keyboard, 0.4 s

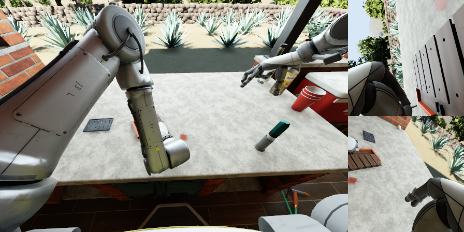R 355 270 420, 0 100 0, -79 0 61, 104, tips 9 -10 133, 26 112 135, 7 112 136, -11 43 71. L -128 474 334, -82 52 24, -22 10 -97, 0, tips 19 -44 122, 20 -56 123, 7 -46 75, -11 -44 67. Base. Camera 550, 0 72 69, 100 0 0

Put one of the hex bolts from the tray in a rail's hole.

R> x1 L> d30 f18 s8 k4 e8 j5
